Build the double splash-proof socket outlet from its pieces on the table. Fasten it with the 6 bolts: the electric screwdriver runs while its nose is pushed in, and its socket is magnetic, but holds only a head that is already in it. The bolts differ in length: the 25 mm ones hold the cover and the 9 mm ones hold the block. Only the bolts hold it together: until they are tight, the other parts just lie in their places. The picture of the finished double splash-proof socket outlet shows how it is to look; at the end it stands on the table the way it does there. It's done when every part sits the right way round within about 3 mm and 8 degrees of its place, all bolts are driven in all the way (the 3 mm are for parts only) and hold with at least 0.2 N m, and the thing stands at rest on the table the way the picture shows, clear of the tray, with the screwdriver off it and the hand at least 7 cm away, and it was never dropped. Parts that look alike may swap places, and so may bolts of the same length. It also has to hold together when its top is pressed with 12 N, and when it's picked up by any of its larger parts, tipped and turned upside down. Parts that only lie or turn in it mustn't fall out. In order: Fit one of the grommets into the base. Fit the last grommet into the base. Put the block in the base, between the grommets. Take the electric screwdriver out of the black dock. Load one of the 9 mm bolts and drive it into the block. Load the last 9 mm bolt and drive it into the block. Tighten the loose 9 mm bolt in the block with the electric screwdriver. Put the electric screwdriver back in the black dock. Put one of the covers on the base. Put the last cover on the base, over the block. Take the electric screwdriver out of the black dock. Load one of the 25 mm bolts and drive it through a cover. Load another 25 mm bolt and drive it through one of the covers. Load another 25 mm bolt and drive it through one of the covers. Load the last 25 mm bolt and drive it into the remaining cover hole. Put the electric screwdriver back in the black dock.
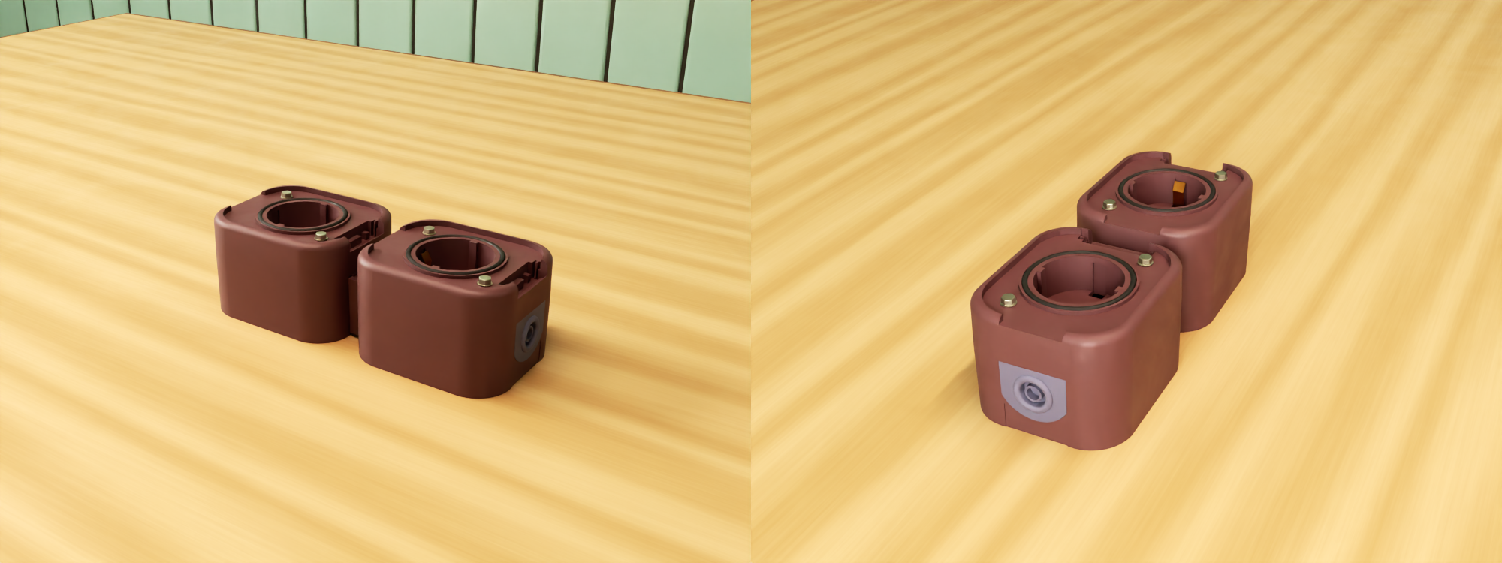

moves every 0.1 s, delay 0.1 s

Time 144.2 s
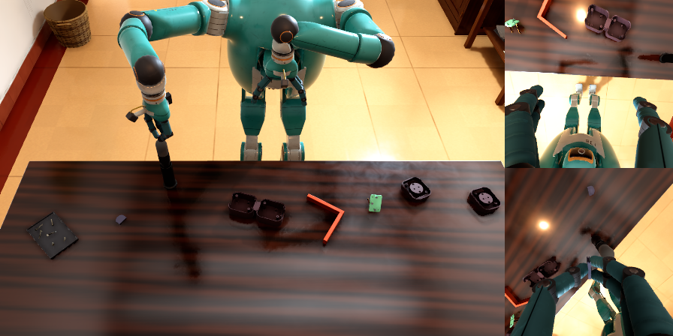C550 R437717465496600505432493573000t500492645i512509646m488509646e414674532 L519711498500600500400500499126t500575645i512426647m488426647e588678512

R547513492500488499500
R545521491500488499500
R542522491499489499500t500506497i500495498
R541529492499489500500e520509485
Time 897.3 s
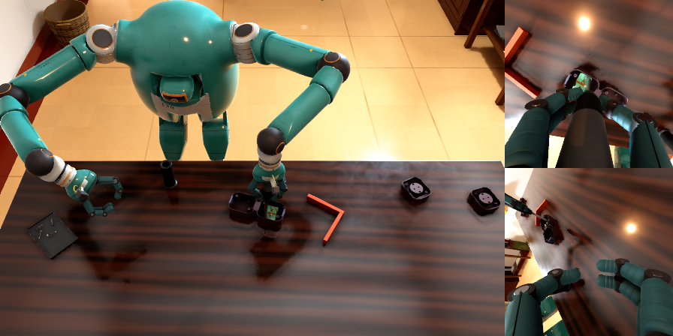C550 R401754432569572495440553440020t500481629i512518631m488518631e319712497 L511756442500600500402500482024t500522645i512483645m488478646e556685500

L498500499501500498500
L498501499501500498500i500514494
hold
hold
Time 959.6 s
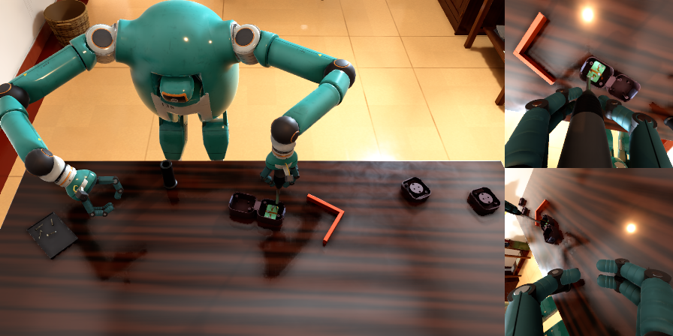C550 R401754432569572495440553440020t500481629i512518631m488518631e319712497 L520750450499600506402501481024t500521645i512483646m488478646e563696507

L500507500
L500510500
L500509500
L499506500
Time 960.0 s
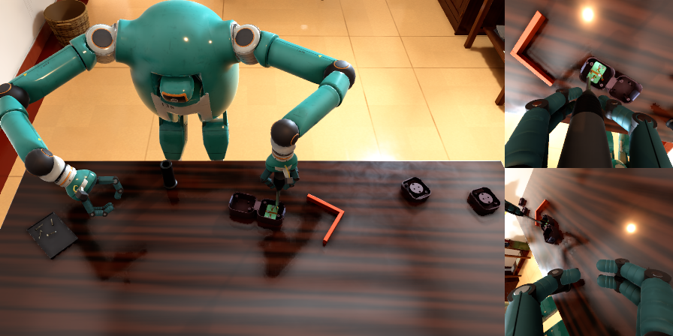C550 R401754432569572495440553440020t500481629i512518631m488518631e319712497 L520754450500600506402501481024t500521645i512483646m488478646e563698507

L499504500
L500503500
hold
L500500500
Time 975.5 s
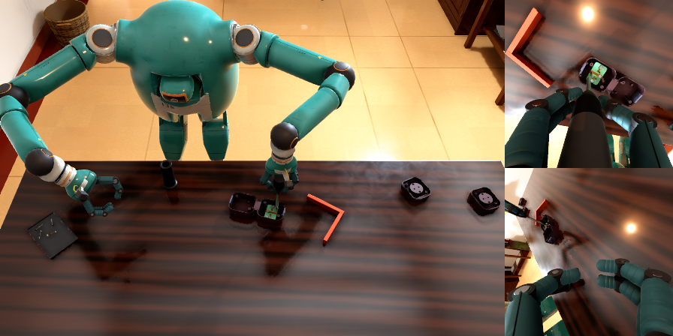C550 R401754432569572495440553440020t500481629i512518631m488518631e319712497 L520756450500600506402501481024t500521645i512483646m488478646e563699507

hold
hold
hold
hold
hold
hold
hold
hold
hold
hold
hold
hold
hold
hold
hold
hold
hold
hold
hold
hold
hold
hold
hold
hold
hold
hold
hold
hold
hold
hold
hold
hold
hold
Li500514494
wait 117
L500498501
L500497501
L500499500
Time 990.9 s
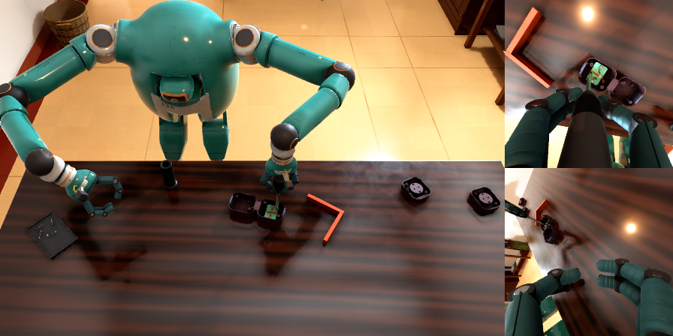C550 R401754432569572495440553440020t500481629i512518631m488518631e319712497 L520757450499600506402501481023t500521645i512483646m488478646e564699507

L500501500
hold
L500500500i500513495
L500500500
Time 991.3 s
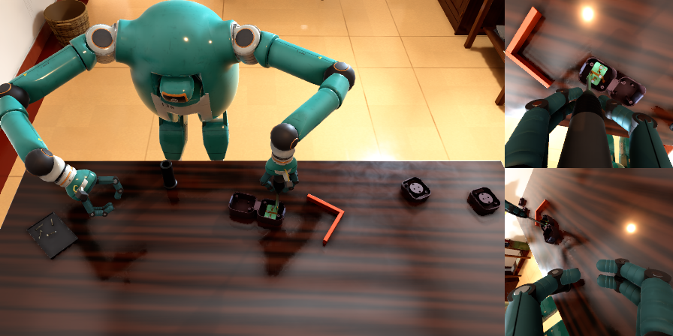C550 R401754432569572495440553440020t500481629i512518631m488518631e319712497 L520757450499600506402501481023t500521645i512483646m488478646e564699507

hold
hold
hold
hold
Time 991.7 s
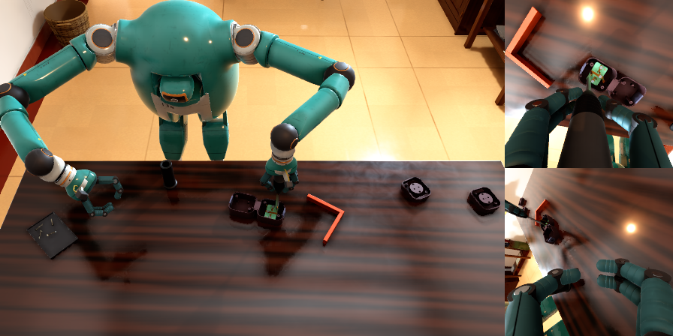C550 R401754432569572495440553440020t500481629i512518631m488518631e319712497 L520757450499600506402501481023t500521645i512483646m488478646e564699507

hold
hold
hold
hold
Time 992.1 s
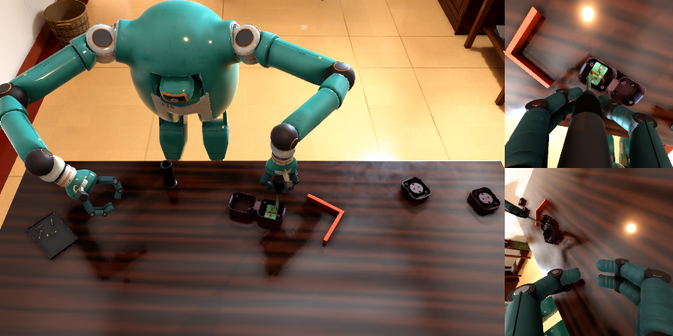C550 R401754432569572495440553440020t500481629i512518631m488518631e319712497 L520757450499600506402501481023t500521645i512483646m488478646e564699507

hold
hold
hold
hold
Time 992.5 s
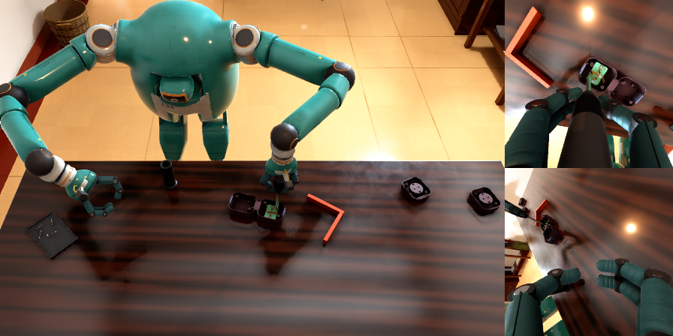C550 R401754432569572495440553440020t500481629i512518631m488518631e319712497 L520757450500600506402501481023t500521645i512483646m488478646e564699507

hold
hold
hold
hold
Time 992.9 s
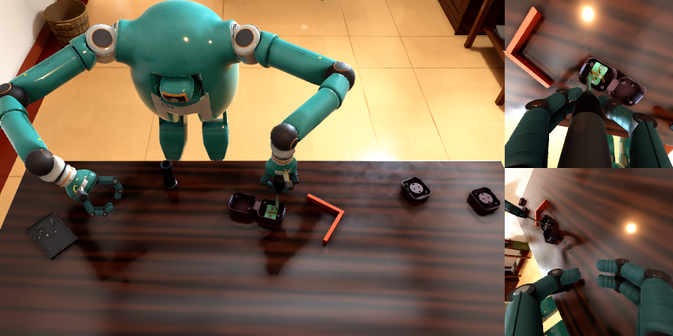C550 R401754432569572495440553440020t500481629i512518631m488518631e319712497 L520757450500600506402501481023t500521645i512483646m488478646e564699507

hold
hold
hold
hold
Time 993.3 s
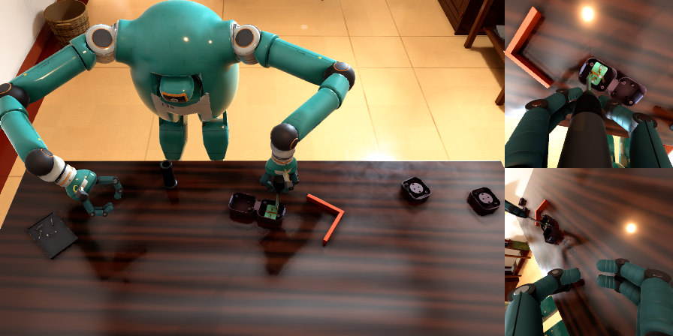C550 R401754432569572495440553440020t500481629i512518631m488518631e319712497 L520757450500600506402501481023t500521645i512483646m488478646e564699507

hold
hold
hold
hold
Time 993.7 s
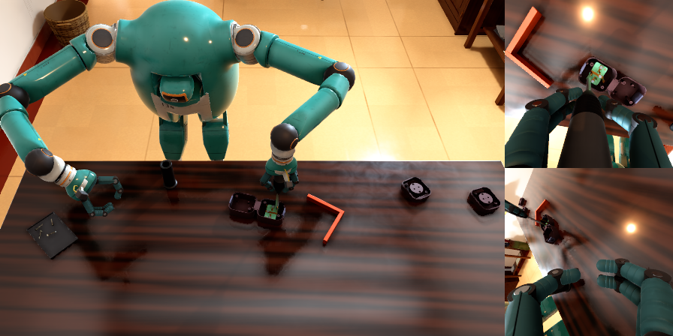C550 R401754432569572495440553440020t500481629i512518631m488518631e319712497 L520757450500600506402501481023t500521645i512483646m488478646e564699507

hold
hold
hold
hold
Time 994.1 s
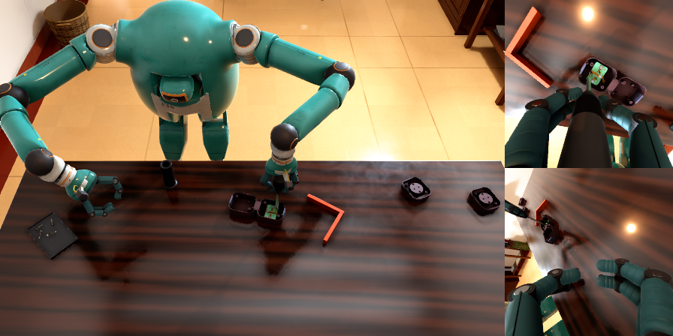C550 R401754432569572495440553440020t500481629i512518631m488518631e319712497 L520757450500600506402501481023t500521645i512483646m488478646e564699507

hold
hold
hold
hold
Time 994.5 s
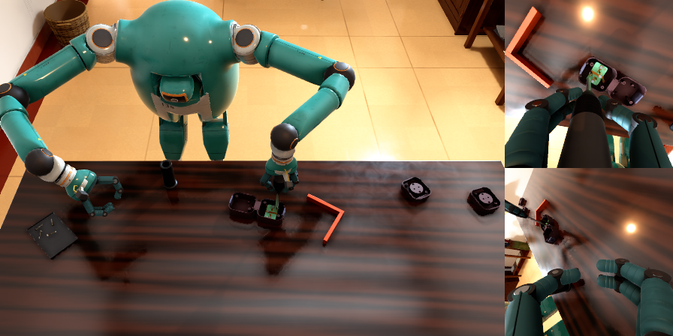C550 R401754432569572495440553440020t500481629i512518631m488518631e319712497 L520757450500600506402501481023t500521645i512483646m488478646e564699507

hold
hold
hold
hold
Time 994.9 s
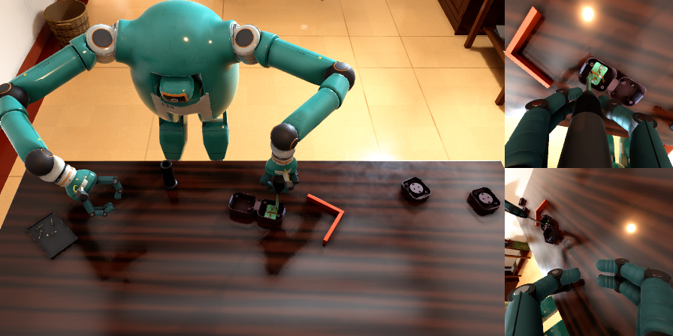C550 R401754432569572495440553440020t500481629i512518631m488518631e319712497 L520757450500600506402501481023t500521645i512483646m488478646e564699507

hold
hold
hold
hold
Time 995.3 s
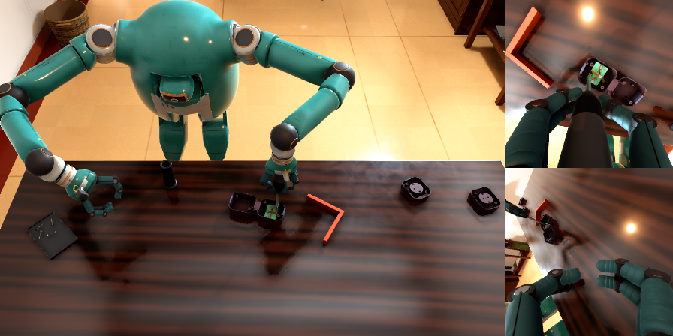C550 R401754432569572495440553440020t500481629i512518631m488518631e319712497 L520757450500600506402501481023t500521645i512483646m488478646e564699507

hold
hold
hold
hold
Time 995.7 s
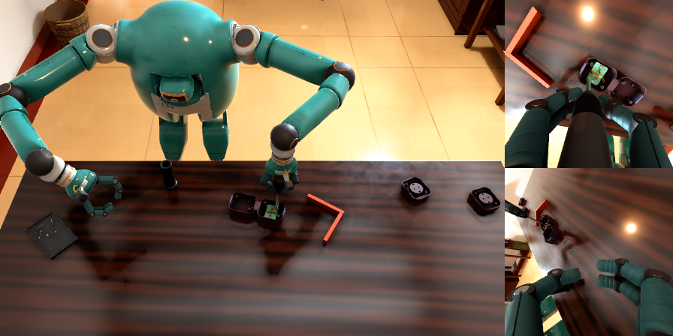C550 R401754432569572495440553440020t500481629i512518631m488518631e319712497 L520757450500600506402501481023t500521645i512483646m488478646e564699507

hold
hold
hold
hold
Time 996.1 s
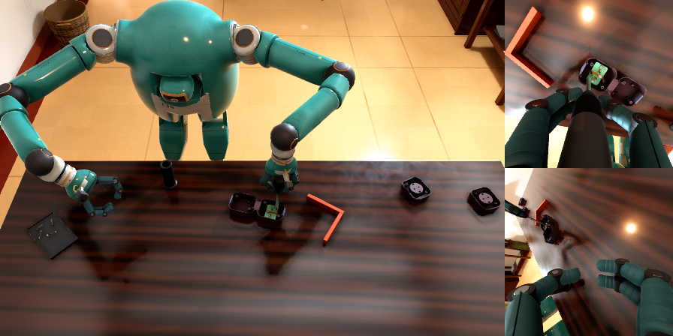C550 R401754432569572495440553440020t500481629i512518631m488518631e319712497 L520757450500600506402501481023t500521645i512483646m488478646e564699507

hold
hold
hold
hold
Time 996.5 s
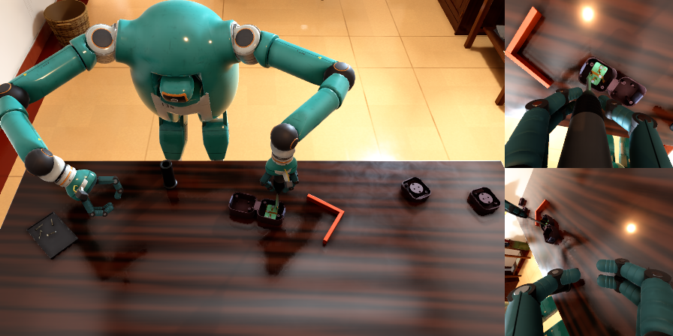C550 R401754432569572495440553440020t500481629i512518631m488518631e319712497 L520757450500600506402501481023t500521645i512483646m488478646e564699507

hold
hold
hold
hold
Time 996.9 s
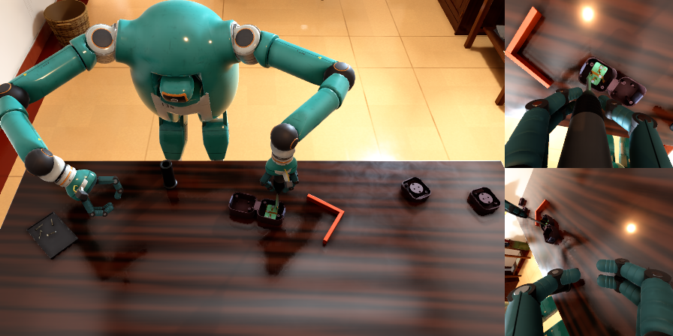C550 R401754432569572495440553440020t500481629i512518631m488518631e319712497 L520757450500600506402501481023t500521645i512483646m488478646e564699507

hold
hold
hold
hold
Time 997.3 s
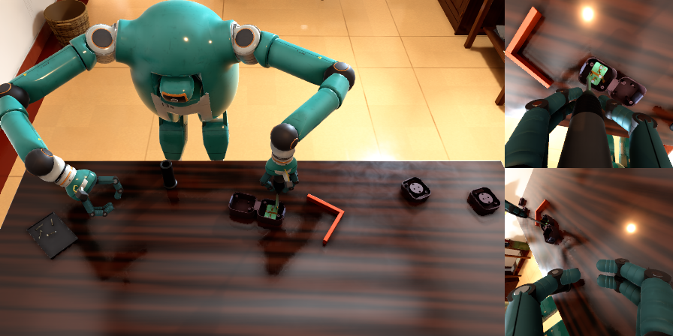C550 R401754432569572495440553440020t500481629i512518631m488518631e319712497 L520757450500600506402501481023t500521645i512483646m488478646e564699507

hold
hold
hold
hold
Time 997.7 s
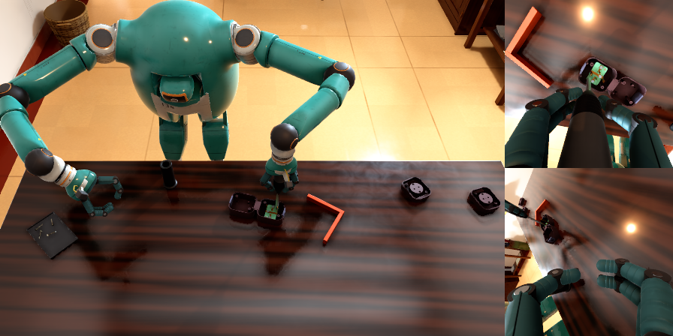C550 R401754432569572495440553440020t500481629i512518631m488518631e319712497 L520757450500600506402501481023t500521645i512483646m488478646e564699507

hold
hold
hold
hold
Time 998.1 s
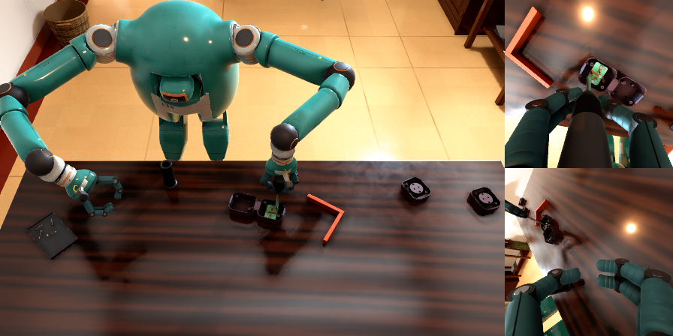C550 R401754432569572495440553440020t500481629i512518631m488518631e319712497 L520757450500600506402501481023t500521645i512483646m488478646e564699507

hold
hold
hold
hold
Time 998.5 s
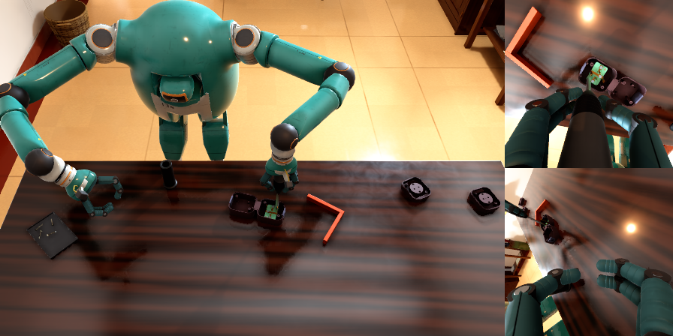C550 R401754432569572495440553440020t500481629i512518631m488518631e319712497 L520757450500600506402501481023t500521645i512483646m488478646e564699507

hold
hold
hold
hold
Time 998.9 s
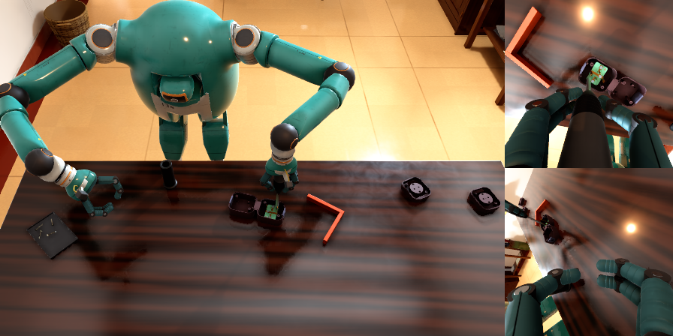C550 R401754432569572495440553440020t500481629i512518631m488518631e319712497 L520757450500600506402501481023t500521645i512483646m488478646e564699507

hold
hold
hold
hold
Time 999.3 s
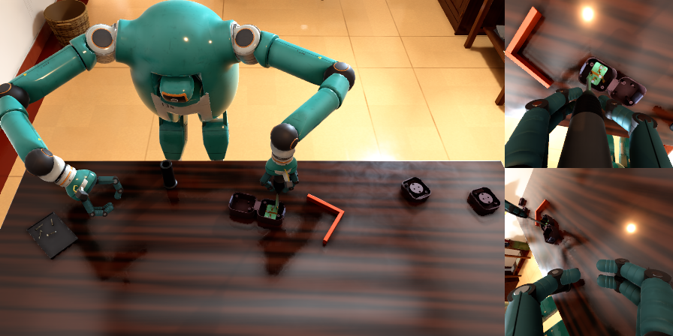C550 R401754432569572495440553440020t500481629i512518631m488518631e319712497 L520757450500600506402501481023t500521645i512483646m488478646e564699507

hold
hold
hold
hold
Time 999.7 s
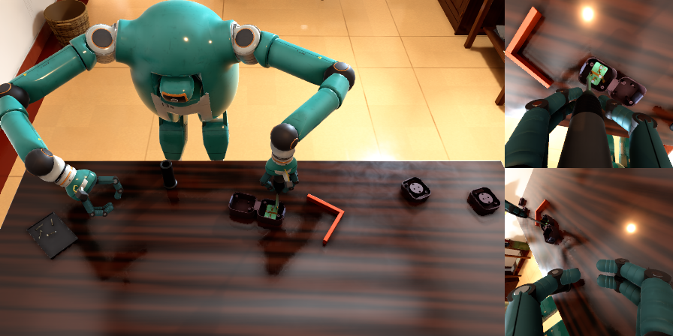C550 R401754432569572495440553440020t500481629i512518631m488518631e319712497 L520757450500600506402501481023t500521645i512483646m488478646e564699507

hold
hold
hold
hold
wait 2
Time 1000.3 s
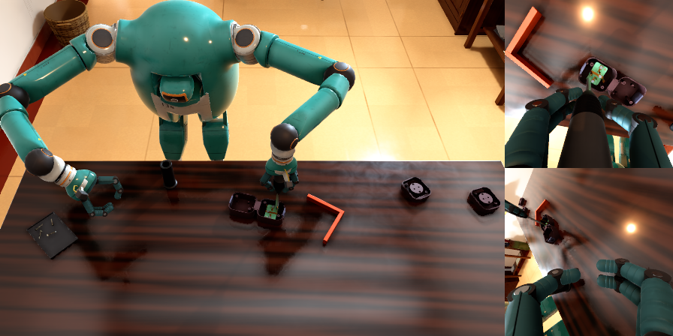C550 R401754432569572495440553440020t500481629i512518631m488518631e319712497 L520757450500600506402501481023t500521645i512483646m488478646e564699507

hold
hold
hold
hold
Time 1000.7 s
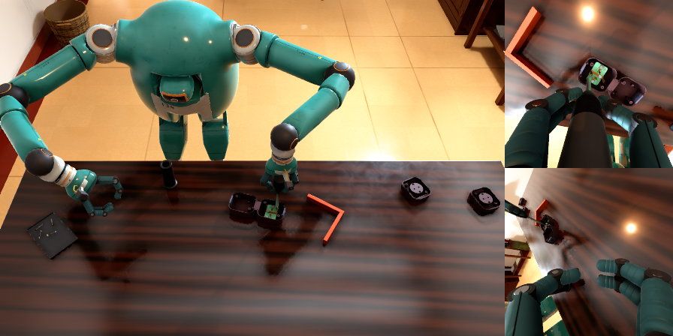C550 R401754432569572495440553440020t500481629i512518631m488518631e319712497 L520757450500600506402501481023t500521645i512483646m488478646e564699507

hold
hold
hold
hold
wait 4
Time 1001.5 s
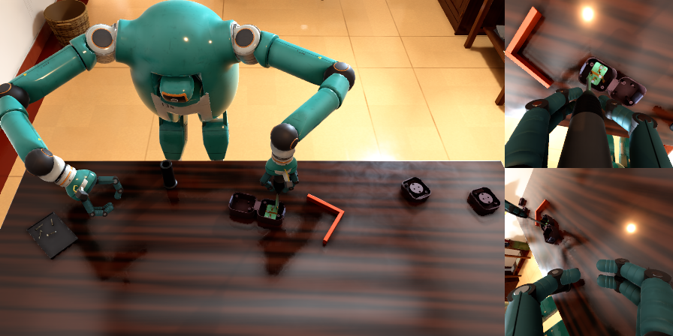C550 R401754432569572495440553440020t500481629i512518631m488518631e319712497 L520757450499600506402501481023t500521645i512483646m488478646e564699507

hold
hold
hold
hold
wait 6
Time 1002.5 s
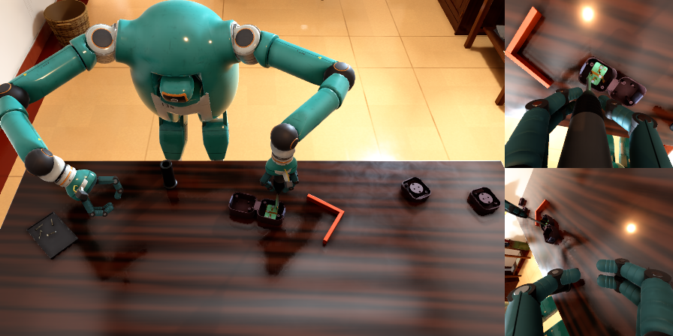C550 R401754432569572495440553440020t500481629i512518631m488518631e319712497 L520757450499600506402501481023t500521645i512483646m488478646e564699507

hold
hold
hold
hold
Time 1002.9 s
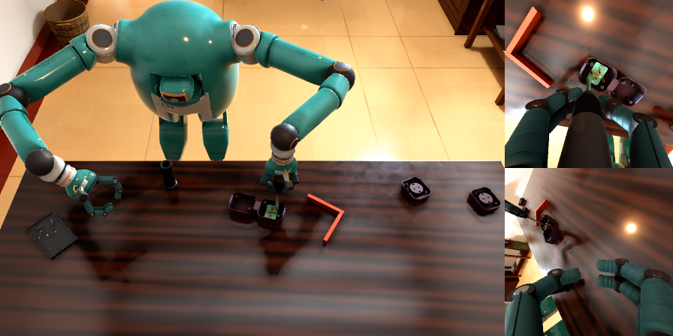C550 R401754432569572495440553440020t500481629i512518631m488518631e319712497 L520757450499600506402501481023t500521645i512483646m488478646e564699507

hold
hold
hold
hold
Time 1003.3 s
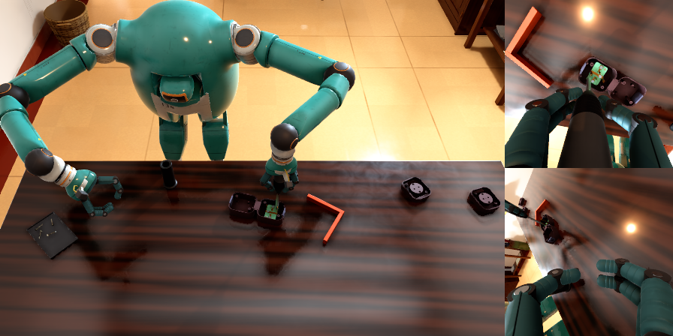C550 R401754432569572495440553440020t500481629i512518631m488518631e319712497 L520757450499600506402501481023t500521645i512483646m488478646e564699507

hold
hold
hold
hold
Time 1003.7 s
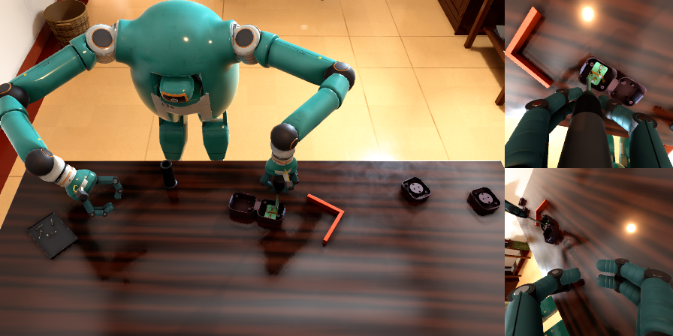C550 R401754432569572495440553440020t500481629i512518631m488518631e319712497 L520757450499600506402501481023t500521645i512483646m488478646e564699507

hold
hold
hold
hold
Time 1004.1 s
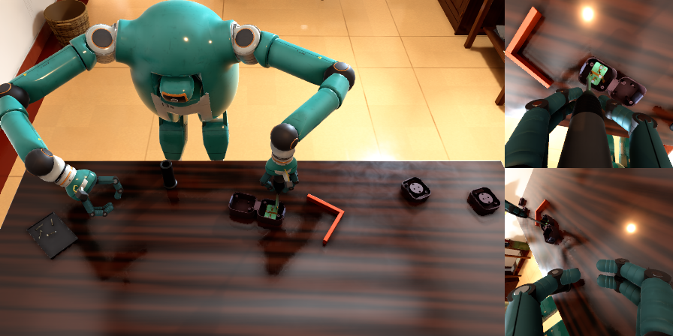C550 R401754432569572495440553440020t500481629i512518631m488518631e319712497 L520757450499600506402501481023t500521645i512483646m488478646e564699507

hold
hold
hold
hold
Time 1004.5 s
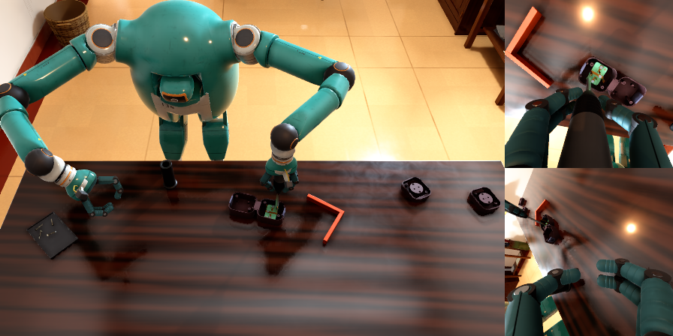C550 R401754432569572495440553440020t500481629i512518631m488518631e319712497 L520757450499600506402501481023t500521645i512483646m488478646e564699507

hold
hold
hold
hold
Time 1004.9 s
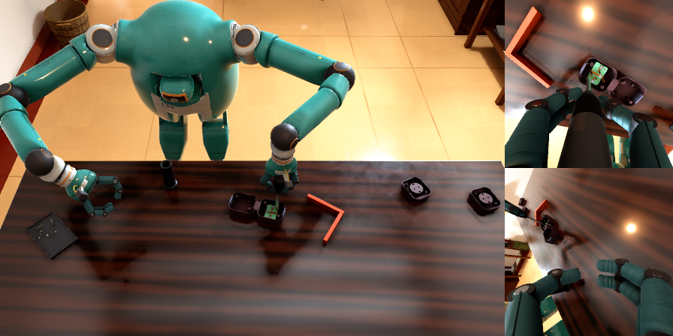C550 R401754432569572495440553440020t500481629i512518631m488518631e319712497 L520757450499600506402501481023t500521645i512483646m488478646e564699507

hold
hold
hold
hold
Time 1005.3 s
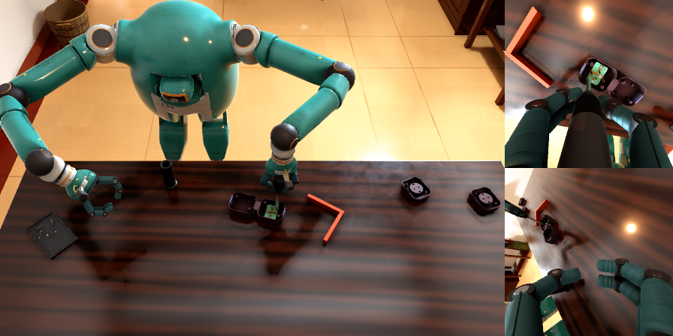C550 R401754432569572495440553440020t500481629i512518631m488518631e319712497 L520757450499600506402501481023t500521645i512483646m488478646e564699507

hold
hold
hold
hold
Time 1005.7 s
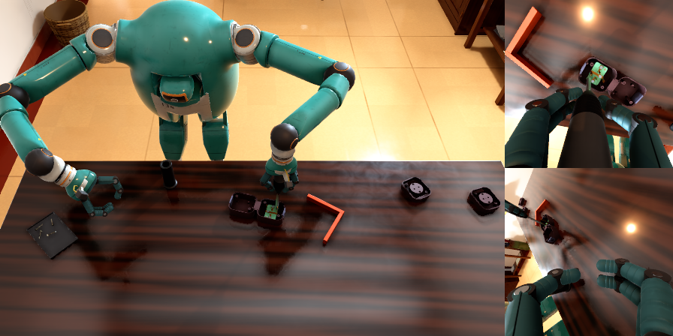C550 R401754432569572495440553440020t500481629i512518631m488518631e319712497 L520757450499600506402501481023t500521645i512483646m488478646e564699507

hold
hold
hold
hold
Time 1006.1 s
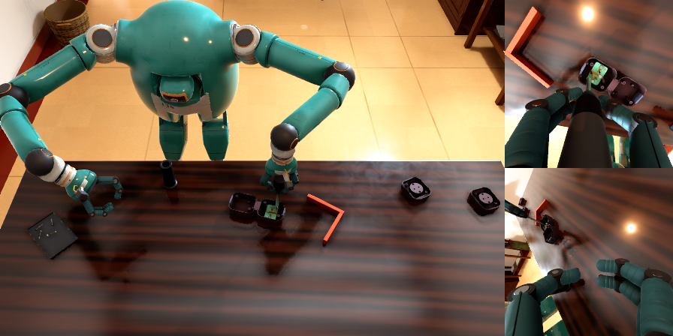C550 R401754432569572495440553440020t500481629i512518631m488518631e319712497 L520757450499600506402501481023t500521645i512483646m488478646e564699507

hold
hold
hold
hold
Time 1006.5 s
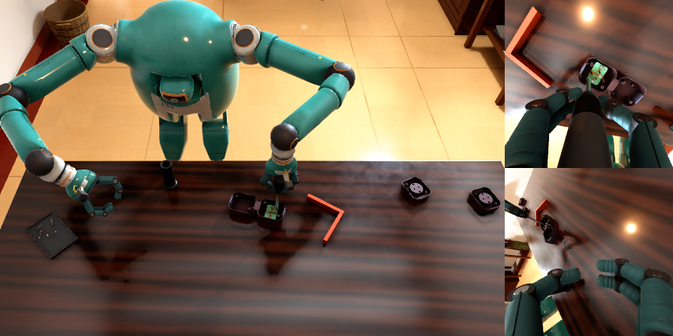C550 R401754432569572495440553440020t500481629i512518631m488518631e319712497 L520757450499600506402501481023t500521645i512483646m488478646e564699507

hold
hold
hold
hold
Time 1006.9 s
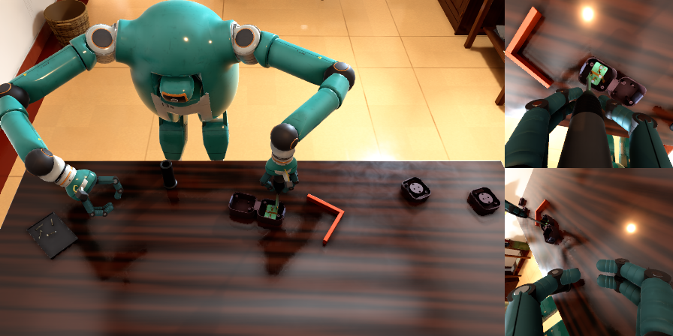C550 R401754432569572495440553440020t500481629i512518631m488518631e319712497 L520757450499600506402501481023t500521645i512483646m488478646e564699507

hold
hold
hold
hold
